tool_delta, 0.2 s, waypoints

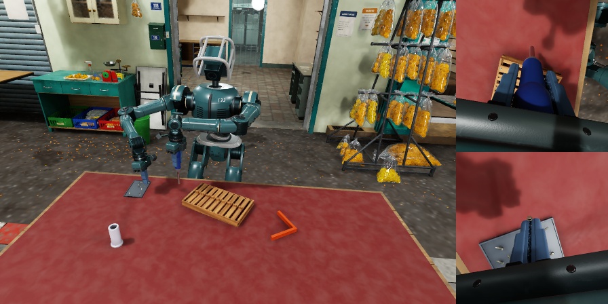R -396 789 1151, 16 97 -16, -17 -13 -98, 2. L -228 670 1150, 0 100 0, 38 0 93, 36. Base. Camera 1625, 1 47 88, 100 -3 0

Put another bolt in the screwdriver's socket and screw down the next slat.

R543489505493533512498 L500500499500500500464
